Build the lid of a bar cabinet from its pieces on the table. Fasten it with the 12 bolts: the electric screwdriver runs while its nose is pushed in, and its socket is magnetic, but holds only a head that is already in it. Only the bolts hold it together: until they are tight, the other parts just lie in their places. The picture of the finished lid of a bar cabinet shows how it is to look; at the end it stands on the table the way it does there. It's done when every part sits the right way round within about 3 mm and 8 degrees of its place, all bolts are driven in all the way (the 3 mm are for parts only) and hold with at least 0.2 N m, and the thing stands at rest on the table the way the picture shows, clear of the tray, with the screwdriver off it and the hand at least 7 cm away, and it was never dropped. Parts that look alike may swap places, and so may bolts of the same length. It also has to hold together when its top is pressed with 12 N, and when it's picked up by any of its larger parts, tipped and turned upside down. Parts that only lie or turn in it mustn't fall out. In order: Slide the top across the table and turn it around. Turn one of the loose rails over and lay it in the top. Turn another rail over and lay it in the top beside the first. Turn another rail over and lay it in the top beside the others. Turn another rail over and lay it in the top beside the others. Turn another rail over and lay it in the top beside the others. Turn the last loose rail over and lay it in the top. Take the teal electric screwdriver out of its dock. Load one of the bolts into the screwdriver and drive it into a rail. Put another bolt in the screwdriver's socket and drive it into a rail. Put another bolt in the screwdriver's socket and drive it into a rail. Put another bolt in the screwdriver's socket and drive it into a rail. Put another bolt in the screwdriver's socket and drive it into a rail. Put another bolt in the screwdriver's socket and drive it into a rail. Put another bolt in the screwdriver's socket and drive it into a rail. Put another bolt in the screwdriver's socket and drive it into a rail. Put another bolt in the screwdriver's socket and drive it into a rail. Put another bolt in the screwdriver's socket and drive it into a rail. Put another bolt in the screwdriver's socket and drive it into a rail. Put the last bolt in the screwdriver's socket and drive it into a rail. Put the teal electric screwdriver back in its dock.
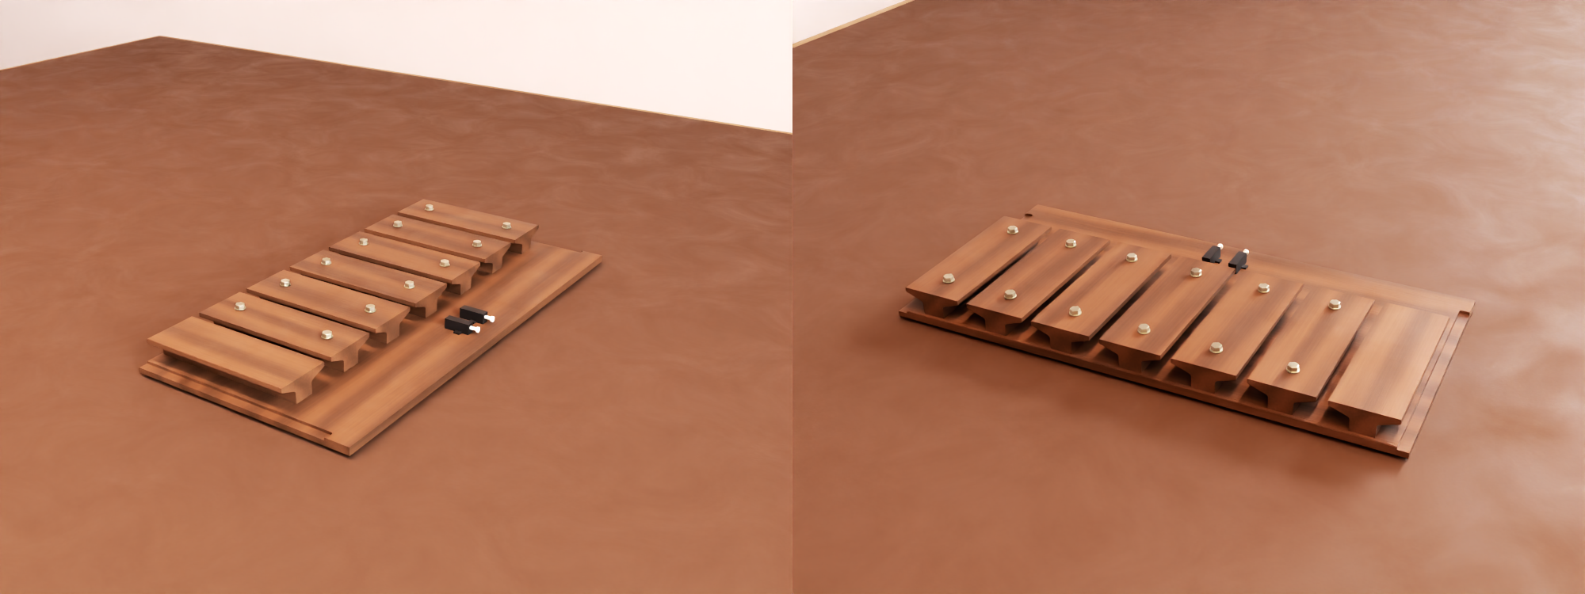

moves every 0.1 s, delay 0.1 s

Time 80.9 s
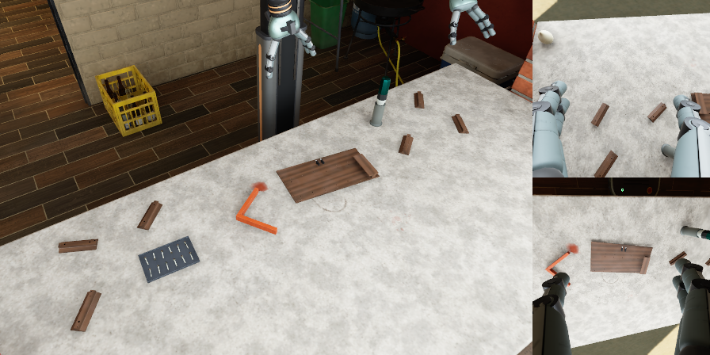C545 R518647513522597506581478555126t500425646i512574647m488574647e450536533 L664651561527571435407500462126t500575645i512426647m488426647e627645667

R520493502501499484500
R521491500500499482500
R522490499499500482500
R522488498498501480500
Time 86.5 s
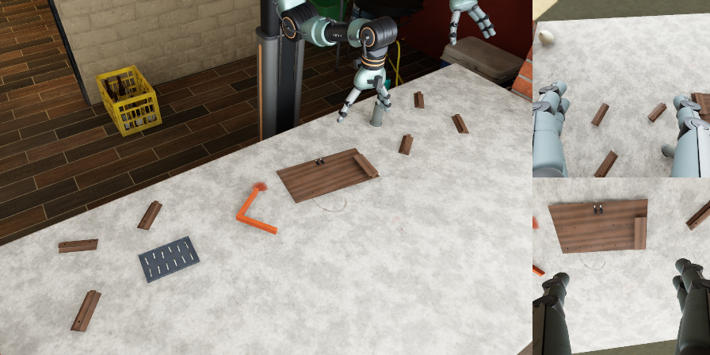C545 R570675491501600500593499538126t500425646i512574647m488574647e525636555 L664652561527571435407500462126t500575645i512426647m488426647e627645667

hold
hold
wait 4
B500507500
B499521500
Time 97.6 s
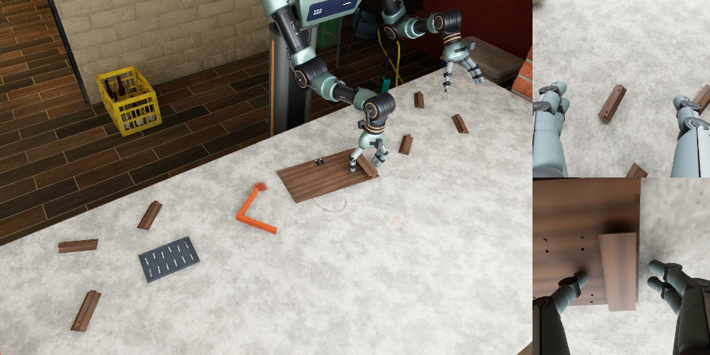C545 R584736501500600500593500538071t500450646i512538647m488538647e538687566 L678701570527571435407500462126t500575645i512426647m488426647e641695676

Rt500510500i500497500m500497500
Rt500510500
Rt500503499i500495499m500495499
Rt500508499i500490498m500490498
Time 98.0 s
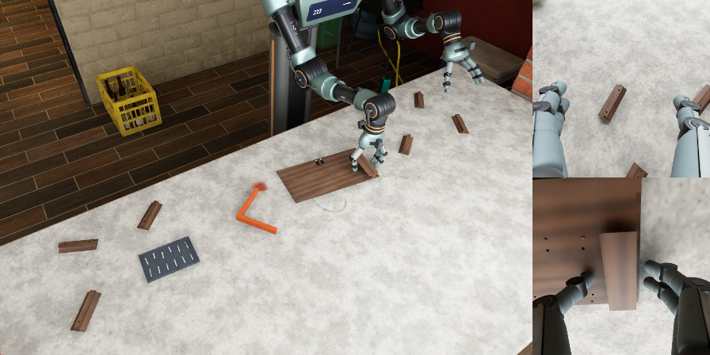C545 R584736501500600500593500538059t500459646i512535647m488535647e538687566 L678701570527571435407500462126t500575645i512426647m488426647e641695676

Rt500510498i500487498m500487498
Rt500513498i500488498m500488498
Rt500512498i500489498m500489498
Rt500510499i500491499m500490499
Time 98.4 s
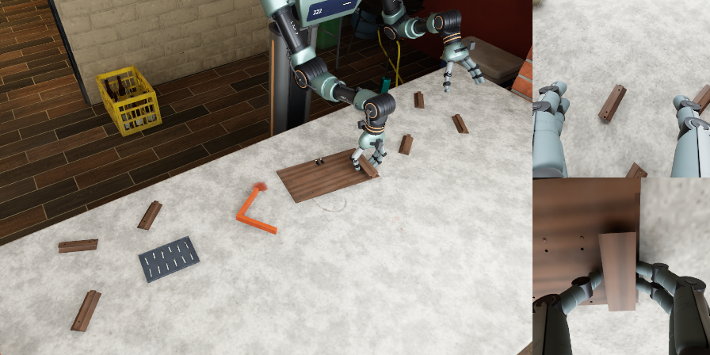C545 R584736501500600500593500538035t500470644i512522645m488522645e538687566 L678701570527571435407500462126t500575645i512426647m488426647e641695676

Rt500508499i500491499m500491499
Rt500508499i500492499m500491499
Rt500509498i500491498m500491498
Ri500491498m500491498
Rt500509498i500490498m500491498
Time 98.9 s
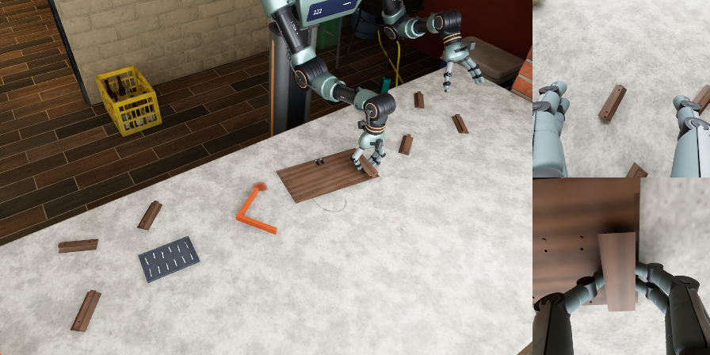C545 R584736501500600500593500538028t500473644i512519645m488518646e538687566 L678701570527571435407500462126t500575645i512426647m488426647e641695676

Rm500491498
Rt500510498m500490497
Rt500510498i500491497m500490497
Ri500490497
hold
R499500498500503499500
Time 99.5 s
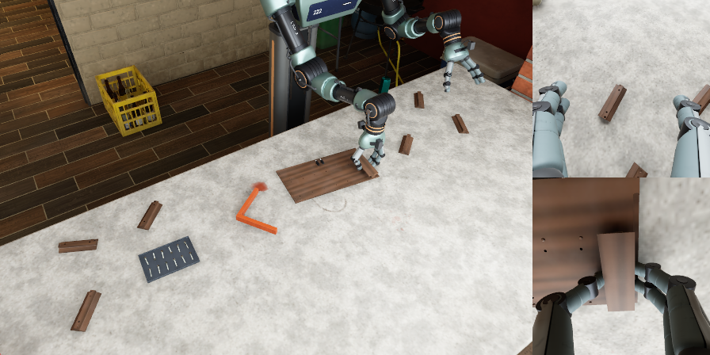C545 R584736501500600500593500538026t500474644i512517646m488517646e538687566 L678701570527571435407500462126t500575645i512426647m488426647e641695676

R500501495500506499500
R500501491500509500500t500510498i500490497m500490497
R500501489500511500500
R498502487500513500500
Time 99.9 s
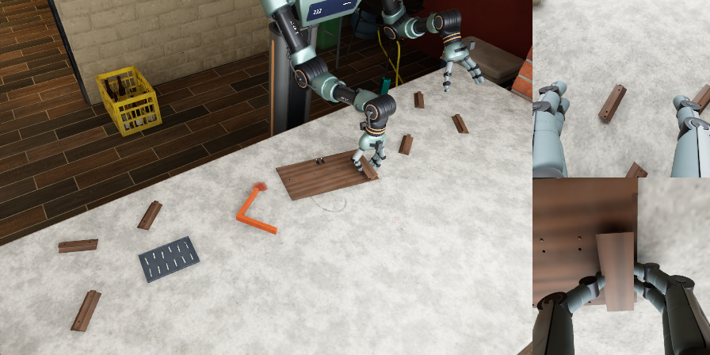C545 R584736498501600500596499527024t500476644i512516647m488516646e538686563 L678701570527571435407500462126t500575645i512426647m488426647e641695676

R497502485500514500500t500510497
R495502484500515500500i500489496m500489496
R493502483500516500500
R491502481500517499500
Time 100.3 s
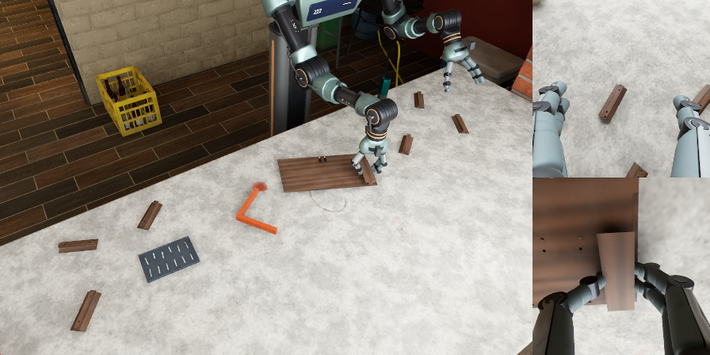C545 R583736492500600500600500506023t500476644i512517647m488517647e538682557 L678701570527571435407500462126t500575645i512426647m488426647e641695676

R489502479500519499500
R487502478500520500500t500509498
R486502477500520500500
R483502477500520500500
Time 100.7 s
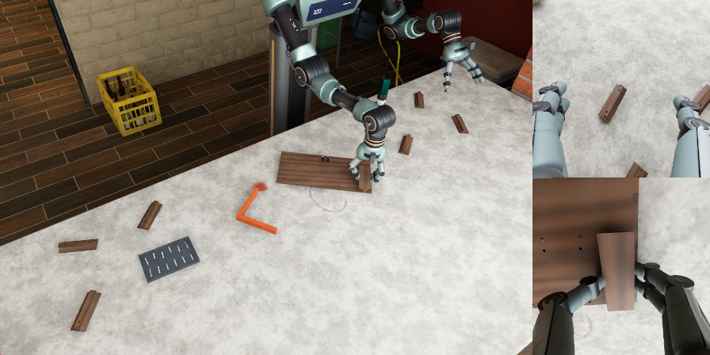C545 R580736484501600500598500482023t500476644i512517647m488517647e537679552 L678701570527571435407500462126t500575645i512426647m488426647e641695676

R481501478499521500500
R478501479499521500500
R474501479500522500500
R471501480500522500500
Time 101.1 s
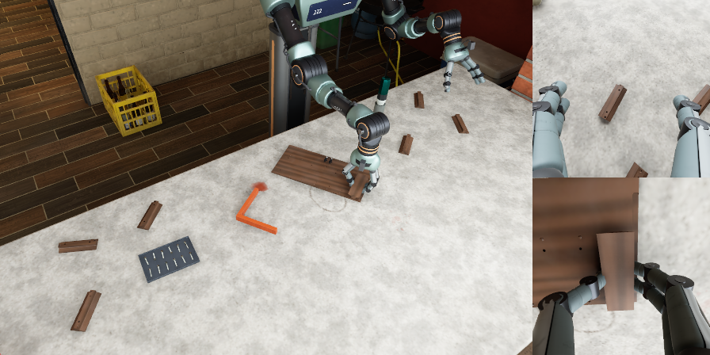C545 R572736474500600500586500449023t500476644i512516647m488516647e533673544 L678701570527571435407500462126t500575645i512426647m488426647e641695676

R470500481500522500500
R468500483500523500500
R468501486500522500500
R466500489499522500500
